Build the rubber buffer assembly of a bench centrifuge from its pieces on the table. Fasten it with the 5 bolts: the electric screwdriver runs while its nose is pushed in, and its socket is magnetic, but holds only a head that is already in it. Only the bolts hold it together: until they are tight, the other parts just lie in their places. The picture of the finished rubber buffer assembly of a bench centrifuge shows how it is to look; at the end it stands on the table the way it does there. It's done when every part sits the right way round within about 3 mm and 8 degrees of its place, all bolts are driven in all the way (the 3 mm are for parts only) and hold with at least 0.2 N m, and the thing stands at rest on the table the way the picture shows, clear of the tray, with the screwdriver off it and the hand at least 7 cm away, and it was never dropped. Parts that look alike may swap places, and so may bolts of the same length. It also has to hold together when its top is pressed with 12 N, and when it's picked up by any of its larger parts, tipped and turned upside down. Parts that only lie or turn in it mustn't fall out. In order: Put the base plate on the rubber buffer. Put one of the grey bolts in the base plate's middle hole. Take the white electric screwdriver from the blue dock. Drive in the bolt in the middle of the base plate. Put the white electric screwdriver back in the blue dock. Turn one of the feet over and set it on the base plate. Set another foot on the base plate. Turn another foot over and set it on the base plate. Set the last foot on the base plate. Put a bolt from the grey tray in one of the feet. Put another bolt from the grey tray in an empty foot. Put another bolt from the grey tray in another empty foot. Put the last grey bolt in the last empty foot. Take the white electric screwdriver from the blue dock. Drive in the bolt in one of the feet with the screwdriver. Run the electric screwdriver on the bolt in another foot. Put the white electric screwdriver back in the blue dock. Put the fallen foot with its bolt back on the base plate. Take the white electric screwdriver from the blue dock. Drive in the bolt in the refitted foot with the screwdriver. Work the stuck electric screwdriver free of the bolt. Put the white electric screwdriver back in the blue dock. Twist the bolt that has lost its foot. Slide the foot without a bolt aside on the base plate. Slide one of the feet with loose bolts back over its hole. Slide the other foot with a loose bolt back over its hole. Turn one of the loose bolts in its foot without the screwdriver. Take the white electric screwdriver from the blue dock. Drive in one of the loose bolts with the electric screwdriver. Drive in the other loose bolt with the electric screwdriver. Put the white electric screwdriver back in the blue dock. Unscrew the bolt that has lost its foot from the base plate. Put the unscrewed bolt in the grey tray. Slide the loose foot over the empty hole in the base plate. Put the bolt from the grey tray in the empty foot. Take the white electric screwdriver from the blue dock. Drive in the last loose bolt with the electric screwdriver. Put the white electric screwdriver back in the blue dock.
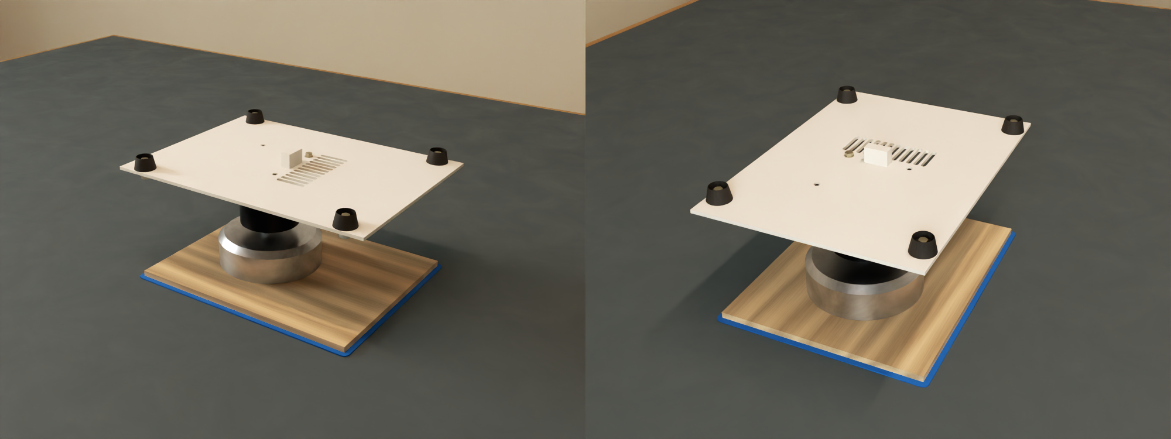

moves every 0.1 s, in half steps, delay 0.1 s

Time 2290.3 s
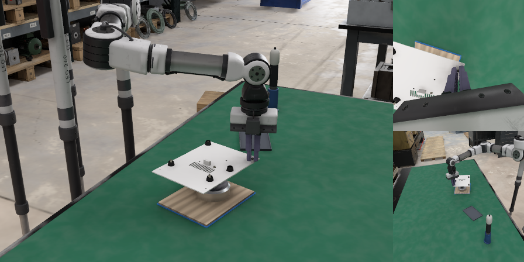C524 R531645530500600500599500486006e442576539

hold
hold
hold
hold
hold
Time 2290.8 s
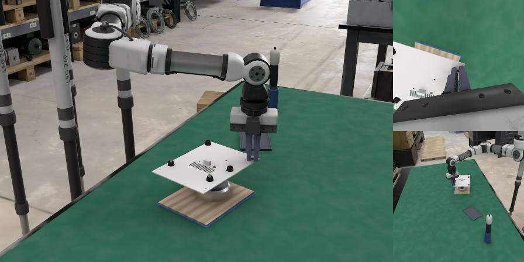C524 R531645530500600500599500486006e442576539

hold
hold
hold
hold
hold
